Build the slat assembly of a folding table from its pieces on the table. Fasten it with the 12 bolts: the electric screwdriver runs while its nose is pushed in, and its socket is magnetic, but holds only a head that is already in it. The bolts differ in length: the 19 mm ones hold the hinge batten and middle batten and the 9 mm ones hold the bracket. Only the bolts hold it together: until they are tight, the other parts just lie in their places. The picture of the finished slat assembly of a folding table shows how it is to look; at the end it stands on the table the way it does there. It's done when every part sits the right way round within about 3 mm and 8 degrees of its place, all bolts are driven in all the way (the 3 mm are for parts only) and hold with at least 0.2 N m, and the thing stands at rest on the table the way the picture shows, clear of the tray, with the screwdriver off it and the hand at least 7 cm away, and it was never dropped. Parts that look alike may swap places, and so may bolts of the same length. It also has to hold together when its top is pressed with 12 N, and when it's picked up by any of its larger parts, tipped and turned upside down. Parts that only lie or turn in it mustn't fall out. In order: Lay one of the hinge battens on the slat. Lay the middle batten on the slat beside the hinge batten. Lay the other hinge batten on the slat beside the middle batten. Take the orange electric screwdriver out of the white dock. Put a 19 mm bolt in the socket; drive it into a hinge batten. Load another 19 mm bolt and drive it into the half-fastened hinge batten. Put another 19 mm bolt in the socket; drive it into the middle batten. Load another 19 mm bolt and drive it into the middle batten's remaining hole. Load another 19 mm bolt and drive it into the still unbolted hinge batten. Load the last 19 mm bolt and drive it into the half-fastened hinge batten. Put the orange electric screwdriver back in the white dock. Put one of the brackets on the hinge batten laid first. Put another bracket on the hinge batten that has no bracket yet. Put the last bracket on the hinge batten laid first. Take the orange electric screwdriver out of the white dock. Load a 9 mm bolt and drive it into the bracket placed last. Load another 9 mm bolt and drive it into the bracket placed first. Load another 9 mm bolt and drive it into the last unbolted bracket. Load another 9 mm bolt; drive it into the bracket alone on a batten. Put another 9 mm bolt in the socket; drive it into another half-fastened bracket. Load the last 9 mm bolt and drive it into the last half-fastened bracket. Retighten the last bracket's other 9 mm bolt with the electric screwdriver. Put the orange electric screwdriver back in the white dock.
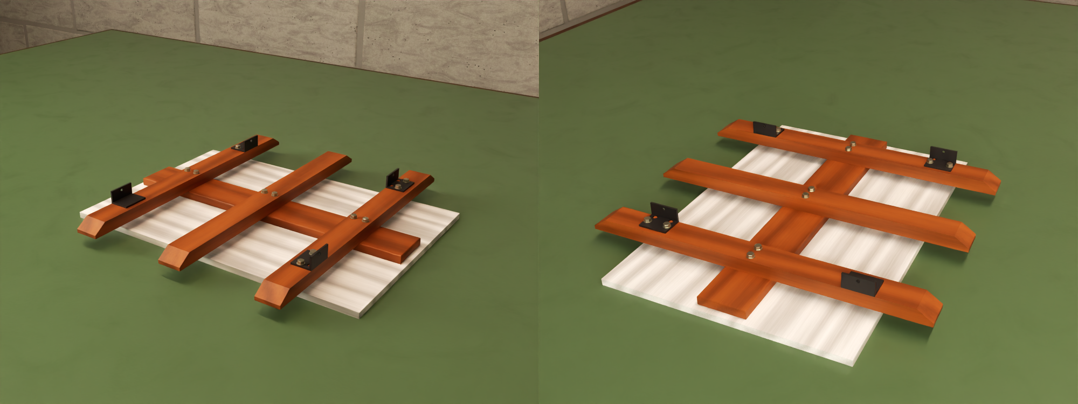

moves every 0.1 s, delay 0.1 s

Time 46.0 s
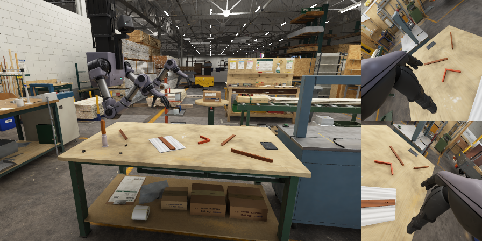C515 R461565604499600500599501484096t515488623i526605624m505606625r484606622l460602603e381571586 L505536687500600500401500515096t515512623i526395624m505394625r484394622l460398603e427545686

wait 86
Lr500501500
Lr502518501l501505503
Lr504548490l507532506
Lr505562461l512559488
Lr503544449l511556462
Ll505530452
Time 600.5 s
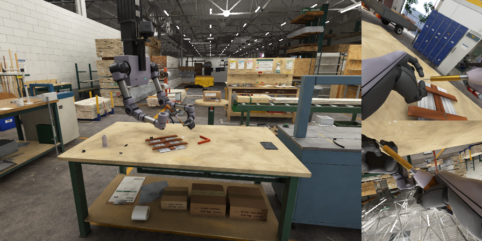C515 R493580669572452550474548584000t535563604i521537568m505536568r489532564l475530561e396581662 L509618660432538437434505575001t516465608i522442609m505457572r489460564l473462558e458578746

R472510502506509522500i499508490m502510490r501510489l500509486 L526494549510493497500
R473518501507510525500i499508490m502510490r501510489l500509486 L524493551510493497500m500500501
R477520501507510525500i499508490m502510490r501510489l500509486 L523492549509493497500
R479520501507510525500i499507489m502510490r501510489l500509486 L525490548509493496500
R479521501507510526500i499507489m502510490r501510489l500509486 L524491548510493496500
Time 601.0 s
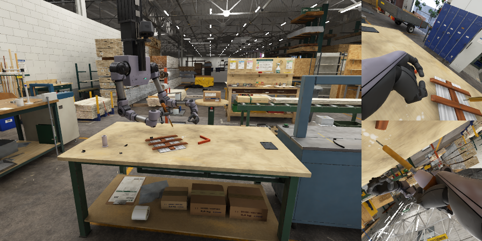C515 R481586669593481533473528592000t535563603i521537568m505536568r489532564l475530561e373585670 L523614686442552437425497566001t516465608i522441610m505457574r489460566l473462559e460579769

R479523501507510525500i499507489m502510489r501510489l500509486 L523493548510493496500
R484526500505508520500i499507489m502510489r501510489l500509486 L523494548510493496500
R492530501i499507489m502510489r501510489l500509486 L524493549510493496500
R500523501500501503500i499508489m502510490r501510489l500509486 L523492548509493497500
R502512500500500501500i499508490m502510490r501510489l500509486 L523492548509493496500
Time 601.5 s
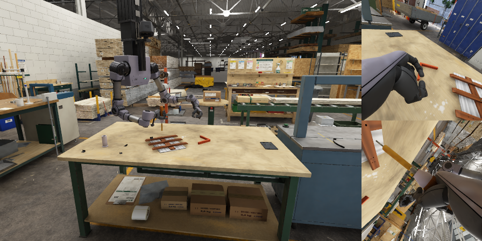C515 R473599669598509520479513597000t535563604i521537568m505536568r489532564l475530561e365584672 L534612709453566441418492556001t516465608i522441610m505457574r489460566l473462559e462575784

Ri499508490m502510490r501510489l500509486 L522493548510493496500
Ri499507490m502510490r501510489l500509486 L522493547510493496500
Ri499507489m502510490r501510489l500509486 L523492548510493496500
Ri499507489m502510489r501510489l500509486 L523492548510493497500
Ri499507489m502510489r501510489l500509486 L523492546510493497500
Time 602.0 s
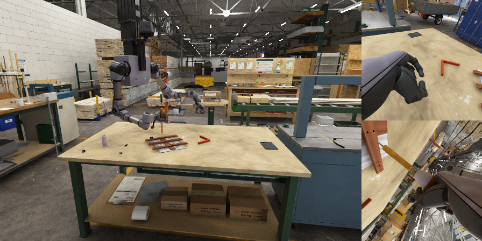C515 R474603669597509521478513597000t535563604i521537568m505536568r489532564l475530561e365584672 L546608734465578448411489544001t516465608i522441610m505457574r489460566l473462559e466565803

Ri499507489m502510489r501510489l500509486 L524493546510493496500
Ri499507489m502510490r501510489l500509486 L524492547510493496500
Ri499508489m502510490r501510489l500509486 L524492549510493496500
Ri499508490m502510490r501510489l500509486 L523491549510493496500
Ri499508490m502510490r501510489l500509486 L524491550510493496500
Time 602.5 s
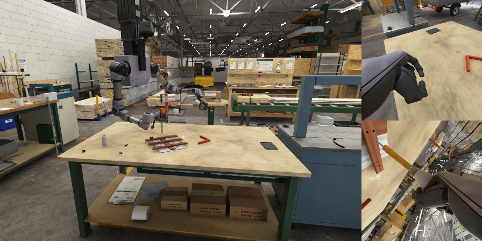C515 R474602669597509521478513597000t535563604i521537568m505536568r489532564l475530561e365584672 L558604759476588459406488531001t516465608i522441610m505457574r489460566l473462559e470553815

Ri499507490m502510490r501510489l500509486 L524492550510493496500
Ri499507489m502510489r501510489l500509486 L525495549510492496500
Ri499507489m502510489r501510489l500509486 L524495547510493496500
Ri499507489m502510489r501510489l500509486 L523493547511493496500
Ri499507489m502510490r501510489l500509486 L523492547511493496500
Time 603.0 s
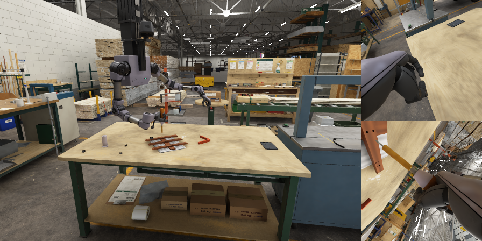C515 R474603669597509520479513597000t535563604i521537568m505536568r489532564l475530561e365584672 L570601785486595473402490516001t516465608i522441610m505457574r489460566l473462559e474544821

Ri499508489m502510490r501510489l500509486 L522494547510493496500
Ri499508490m502510490r501510489l500509486 L522493547510493496500
Ri499508490m502510490r501510489l500509486 L522492547511492496500
Ri499507489m502510489r501510489l500509486 L522493547511492496500
Ri499507489m502510489r501510489l500509486 L523497547510493495500
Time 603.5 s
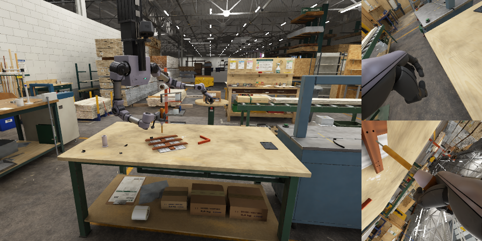C515 R474603669598509520479513597000t535563603i521537568m505536568r489532564l475530561e365584672 L582597810495599489400495503001t516465608i522441610m505457574r489460566l473462559e478541819

Ri499507489m502510489r501510489l500509486 L518508536508495496500
Ri499507489m502510490r501510489l500509486 L510522518505497498500
Ri499508489m502510490r501510489l500509486 L502527504
Ri499508490m502510490r501510489l500509486
Ri499508490m502510490r501510489l500509486 L500505499
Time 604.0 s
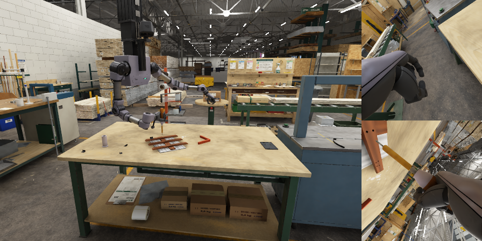C515 R474602669598509520479513597000t535563604i521537568m505536568r489532564l475530561e365584672 L589602825499600499400499494001t516465608i522441610m505457574r489460566l473462559e485544810

R500499501500500501500i499507490m502510490r501510489l500509486
R500499500i499507489m502510489r501510489l500509486
Ri499507489m502510489r501510489l500509486
Ri499507489m502510489r501510489l500509486
Ri499507489m502510490r501510489l500509486
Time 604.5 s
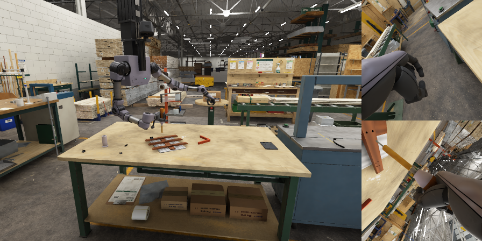C515 R474602669597509520479513597000t535563604i521537568m505536568r489532564l475530561e365584672 L589604825499600500400499494001t516465608i522441610m505457574r489460566l473462559e485545809

Ri499508489m502510490r501510489l500509486
Ri499508490m502510490r501510489l500509486
Ri499508490m502510490r501510489l500509486
Ri499507489m502510489r501510489l500509486
Ri499507489m502510489r501510489l500509486
Ri499507489m502510489r501510489l500509486
Ri499508489m502510490r501510489l500509486
Ri499508490m502510490r501510489l500509486
Ri499507490m502510490r501510489l500509486
Ri499507489m502510490r501510489l500509486
Ri499507489m502510489r501510489l500509486
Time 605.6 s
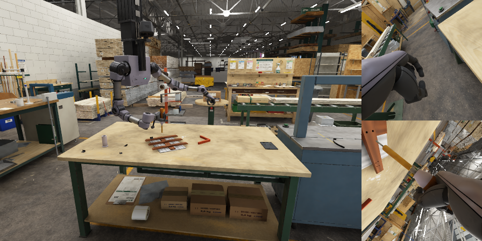C515 R474602669597509520479513597000t535563604i521537568m505536568r489532564l475530561e365584672 L589604825499600500400499495001t516465608i522441610m505457574r489460566l473462559e485545809

Ri499507489m502510489r501510489l500509486
Ri499508489m502510489r501510489l500509486
Ri499508490m502510490r501510489l500509486
Ri499508490m502510490r501510489l500509486
Ri499507490m502510490r501510489l500509486
Ri499507489m502510490r501510489l500509486
Ri499507489m502510489r501510489l500509486
Ri499507489m502510489r501510489l500509486
Ri499507489m502510490r501510489l500509486
Ri499508489m502510490r501510489l500509486
Ri499508490m502510490r501510489l500509486
Ri499508490m502510490r501510489l500509486
Ri499507490m502510490r501510489l500509486
Ri499507489m502510489r501510489l500509486
Ri499507489m502510489r501510489l500509486
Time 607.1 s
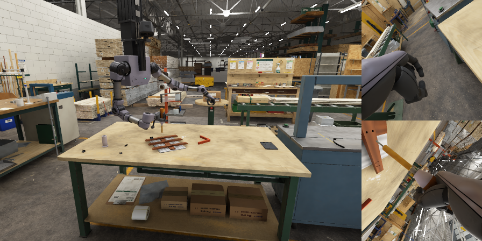C515 R474602669597509520479513597000t535563603i521537568m505536568r489532564l475530561e365584672 L589604825499600500400499495001t516465608i522441610m505457574r489460566l473462559e485545809

Ri499507489m502510489r501510489l500509486
Ri499507489m502510490r501510489l500509486
Ri499508489m502510490r501510489l500509486
Ri499508490m502510490r501510489l500509486
Ri499508490m502510490r501510489l500509486
Ri499507490m502510490r501510489l500509486
Ri499507489m502510489r501510489l500509486
Ri499507489m502510489r501510489l500509486
Ri499507489m502510489r501510489l500509486
R500500500i499507489m502510490r501510489l500509486
R501506501i499508489m502510490r501510489l500509486
R501515503i499508490m502510490r501510489l500509486
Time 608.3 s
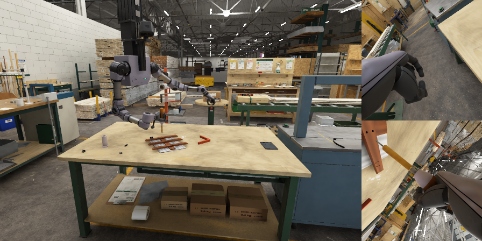C515 R474602669597509520479513597000t535563604i521537568m505536568r489532564l475530561e365584672 L589604825499600500400499495001t516465608i522441610m505457574r489460566l473462559e485545809

R500515503i499508490m502510490r501510489l500509486
R500507501i499507490m502510489r501510489l500509486
Ri499507489m502510489r501510489l500509486
Ri499507489m502510489r501510489l500509486
Ri499507489m502510490r501510489l500509486
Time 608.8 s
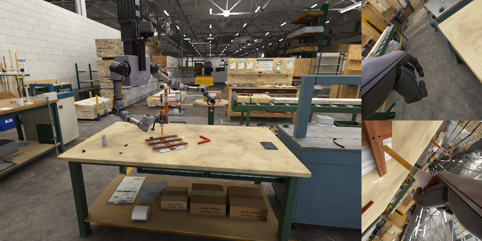C515 R474607670598509520479513597000t535563603i521537568m505536568r489532564l475530561e366584673 L589604825499600500400499495001t516465608i522441610m505457574r489460566l473462559e485545809

Ri499507489m502510490r501510489l500509486
Ri499508489m502510490r501510489l500509486
Ri499508490m502510490r501510489l500509486
Ri499508490m502510490r501510489l500509486
Ri499507489m502510489r501510489l500509486
Ri499507489m502510489r501510489l500509486
Ri499507489m502510489r501510489l500509486
Ri499508489m502510490r501510489l500509486
Ri499508490m502510490r501510489l500509486
Ri499508490m502510490r501510489l500509486
Ri499507489m502510490r501510489l500509486
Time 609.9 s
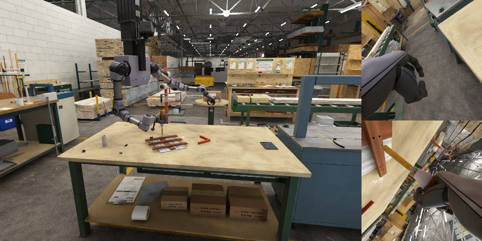C515 R474607670597509520479513597000t535563603i521537568m505536568r489532564l475530561e366584673 L589604825499600500400499495001t516465608i522441610m505457574r489460566l473462559e485545809

Ri499507489m502510489r501510489l500509486
Ri499507489m502510489r501510489l500509486
R499501500i499507489m502510490r501510489l500509486
R499504501i499508490m502510490r501510489l500509486
R499506501i499508490m502510490r501510489l500509486
R500505501i499507490m502510490r501510489l500509486
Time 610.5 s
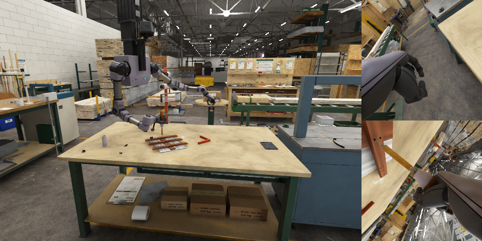C515 R473608670597509520479513597000t535563603i521537568m505536568r489532564l475530561e366584673 L589604825499600500400499495001t516465608i522441610m505457574r489460566l473462559e485545809

R500503500i499507489m502510489r501510489l500509486
R500499500i499507489m502510489r501510489l500509486
Ri499507489m502510489r501510489l500509486
Ri499507489m502510490r501510489l500509486
Ri499508490m502510490r501510489l500509486
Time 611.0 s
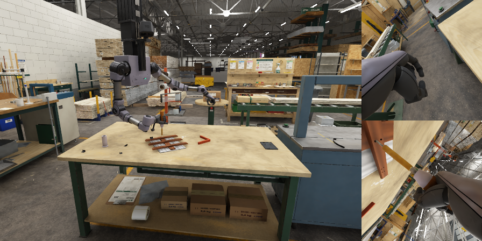C515 R473609670597510520479513597000t535563604i521537568m505536568r489532564l475530561e366584673 L589604825499600500400499495001t516465608i522441610m505457574r489460566l473462559e485545809

Ri499508490m502510490r501510489l500509486
Ri499508490m502510490r501510489l500509486
Ri499507489m502510490r501510489l500509486
Ri499507489m502510489r501510489l500509486
Ri499507489m502510489r501510489l500509486
Ri499507489m502510489r501510489l500509486
Ri499508489m502510490r501510489l500509486
Ri499508490m502510490r501510489l500509486
Ri499508490m502510490r501510489l500509486
Ri499507490m502510490r501510489l500509486
Ri499507489m502510490r501510489l500509486
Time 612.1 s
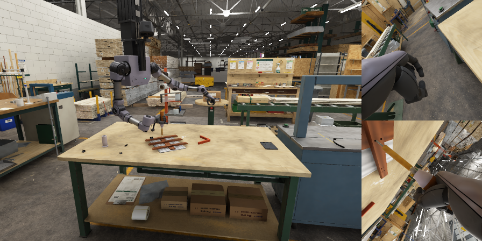C515 R473609670598509520479513597000t535563603i521537568m505536568r489532564l475530561e366584673 L589604825499600500400499495001t516465608i522441610m505457574r489460566l473462559e485545809

Ri499507489m502510489r501510489l500509486
Ri499507489m502510489r501510489l500509486
Ri499507489m502510489r501510489l500509486
Ri499508489m502510490r501510489l500509486
Ri499508490m502510490r501510489l500509486
Ri499508490m502510490r501510489l500509486
Ri499507490m502510490r501510489l500509486
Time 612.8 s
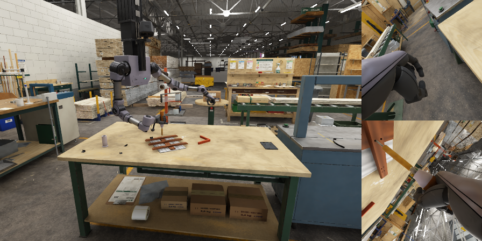C515 R473609670598509520479513597000t535563603i521537568m505536568r489532564l475530561e366584673 L589604825499600500400499495001t516465608i522441610m505457574r489460566l473462559e485545809

R500500500i499507489m502510490r501510489l500509486
R500501500i499507489m502510489r501510489l500509486
Ri499507489m502510489r501510489l500509486
R500501500i499507489m502510490r501510489l500509486
Ri499508489m502510490r501510489l500509486
Ri499508490m502510490r501510489l500509486
R500500499i499508490m502510490r501510489l500509486
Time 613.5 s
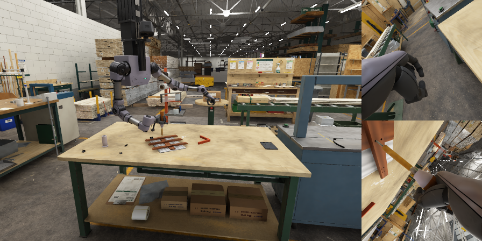C515 R474609670597510520479513597000t535563604i521537568m505536568r489532564l475530561e366584673 L589604825500600500400500495001t516465608i522441610m505457574r489460566l473462559e485545809

Ri499507489m502510490r501510489l500509486
Ri499507489m502510489r501510489l500509486
R500500499i499507489m502510489r501510489l500509486
Ri499507489m502510489r501510489l500509486
R500500498i499507489m502510490r501510489l500509486
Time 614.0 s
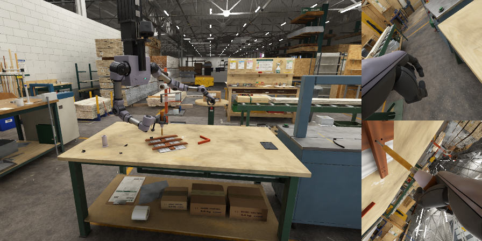C515 R474609670597510520479512597000t535563604i521537568m505536568r489532564l475530561e366584673 L589604825500600500400499495001t516465608i522441610m505457574r489460566l473462559e485545809

R500499499i499507489m502510490r501510489l500509486
R501500500i499507489m502510490r501510489l500509486
R500500501i499508490m502510490r501510489l500509486
R499499501i499508490m502510490r501510489l500509486
R498500501i499508490m502510490r501510489l500509486
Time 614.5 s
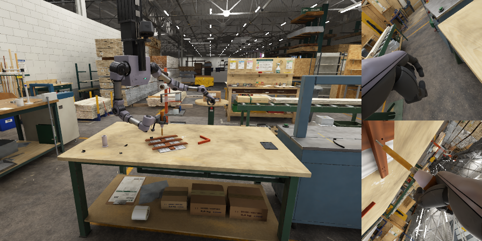C515 R474609670597510520479513597000t535563604i521537568m505536568r489532564l475530561e366584673 L589604825500600500400499495001t516465608i522441610m505457574r489460566l473462559e485545809

R499500500i499507489m502510489r501510489l500509486
Ri499507489m502510489r501510489l500509486
Ri499507489m502510489r501510489l500509486
R500500500i499508489m502510490r501510489l500509486
Ri499508490m502510490r501510489l500509486
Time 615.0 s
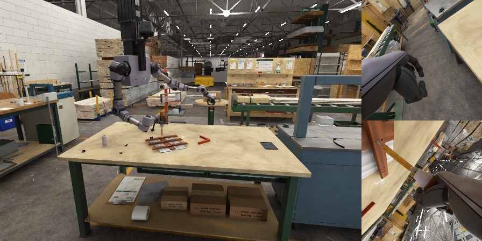C515 R473609670597509520479513597000t535563604i521537568m505536568r489532564l475530561e366584673 L589604825500600500400499495001t516465608i522441610m505457574r489460566l473462559e485545809

Ri499508490m502510490r501510489l500509486
Ri499507489m502510490r501510489l500509486
Ri499507489m502510489r501510489l500509486
Ri499507489m502510489r501510489l500509486
Ri499508489m502510489r501510489l500509486
Ri499508490m502510490r501510489l500509486
Ri499508490m502510490r501510489l500509487
Ri499507490m502510490r501510489l500509487
Ri499507489m502510490r501510489l500509486
Ri499507489m502510489r501510489l500509486
Ri499507489m502510489r501510489l500509486
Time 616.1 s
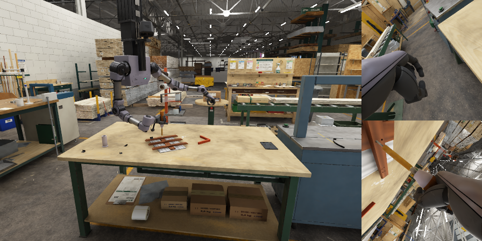C515 R473609670597509520479513597000t535563604i521537568m505536568r489532564l475530561e366584673 L589604825500600500400499495001t516465608i522441610m505457574r489460566l473462559e485545809

Ri499507489m502510489r501510489l500509486
Ri499507489m502510490r501510489l500509486
Ri499507489m502510490r501510489l500509486
Ri499508489m502510490r501510489l500509486
Ri499508489m502510489r501510489l500509486
Ri499507490m502510489r501510489l500509486
Ri499507490m502510489r501509489l500509486
Ri499507489m502510489r501510489l500509486
Ri499507489m502510490r501510489l500509486
Ri499508489m502510490r501510489l500509486
Ri499508490m502510490r501510489l500509486
Ri499507490m502510489r501510489l500509486
Ri499507490m502510489r501509489l500509486
Ri499507489m502510489r501509489l500509486
Ri499507489m502510489r501510489l500509486
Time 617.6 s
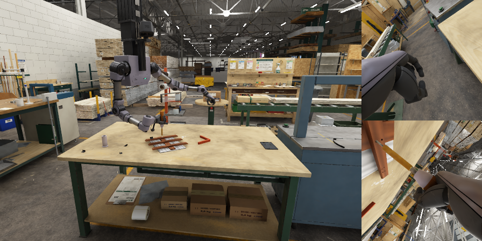C515 R473609670597509520479513597000t535563604i521537568m505536568r489532564l475530561e366584673 L589604825500600500400499495001t516465608i522441610m505457574r489460566l473462559e485545809

Ri499507489m502510490r501510489l500509486
Ri499507489m502510490r501510489l500509486
Ri499508489m502510490r501510489l500509486
R501500500i499508490m502510489r501510489l500509486
Ri499507490m502510489r501510489l500509486
R501500501i499507490m502510489r501510489l500509486
R501499501i499507489m502510489r501509489l500509486
R501500501i499507489m502510490r501510489l500509486
Ri499507489m502510490r501510489l500509486
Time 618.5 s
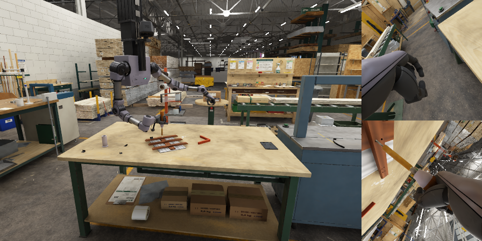C515 R474609670597510520479513597000t535563604i521537568m505536568r489532564l475530561e366584673 L589604825499600500400499495001t516465608i522441610m505457574r489460566l473462559e485545809

R500499501i499508490m502510490r501510489l500509486
Ri499508490m502510489r501510489l500509485
R500500499i499508490m502510489r501510489l500509485
R500501498i499507489m502510489r501509489l500509485
R501501498i499507489m502510490r501510489l500509486
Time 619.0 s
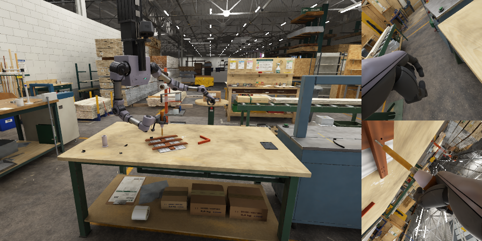C515 R474609670597509520479513597000t535563603i521537568m505536568r489532564l475530561e366584673 L589604825499600500400499495001t516465608i522441610m505457574r489460566l473462559e485545809

Ri499507489m502510490r501510489l500509486
R501501500i499508490m502510490r501510489l500509486
R500501501i499508490m502510490r501510489l500509485
Ri499508490m502510490r501510489l500509485
R500500500i499507489m502510489r501510489l500509485
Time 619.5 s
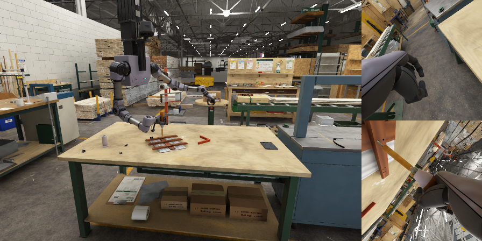C515 R474610670597509520479513597000t535563603i521537568m505536568r489532564l475530561e366584673 L589604825499600500400499495001t516465608i522441610m505457574r489460566l473462559e485545809

R500501500i499507489m502510489r501510489l500509486
Ri499507489m502510490r501510489l500509486
Ri499508490m502510490r501510489l500509486
R500500500i499508490m502510490r501510489l500509485
Ri499508490m502510490r501510489l500509485
